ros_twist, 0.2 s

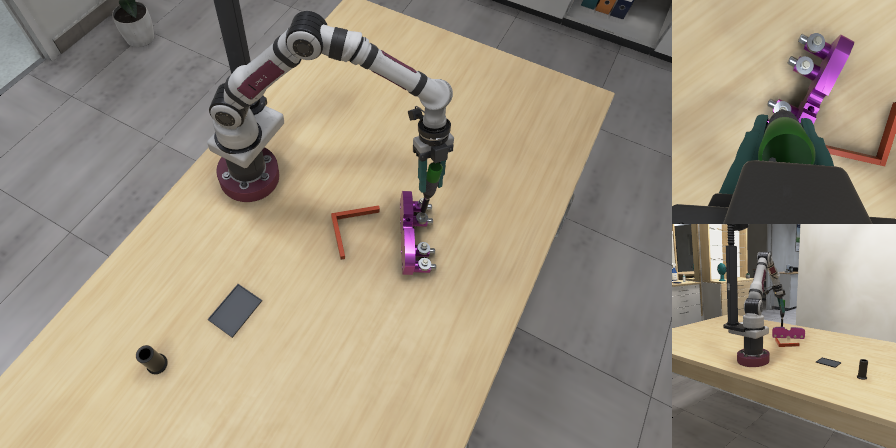R 482 111 182, 20 -16 -97, -64 -77 -1, 32. Camera 629 -577 1158, -25 43 -87, 86 51 0

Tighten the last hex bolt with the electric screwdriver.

twist: {linear: {x: -0.043, y: 0.093, z: 0.052}, angular: {x: 0.02, y: 0.01, z: -0.08}}
gripper: {position: 0.000}
